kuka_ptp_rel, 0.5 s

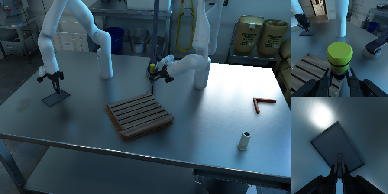R joints -25 32 14 122 -17 27 -10, 358 -540 52, 0 0 -100, -88 -47 0, 8. L joints 9 31 -1 119 -54 68 -30, 302 53 193, -41 -69 -59, -86 51 0, 31. Camera 1415 218 914, -78 -15 -61, -19 98 0

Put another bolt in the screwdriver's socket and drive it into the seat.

R: PTP_REL {A1 -0.45, A2 2.36, A3 -0.40, A4 -0.41, A5 -0.65, A6 -1.58, A7 0.11}
R: GRIP(8.8)
L: PTP_REL {A1 -0.14, A2 0.90, A3 -0.06, A4 0.37, A5 -0.31, A6 -0.74, A7 1.10}
L: GRIP(0.4)
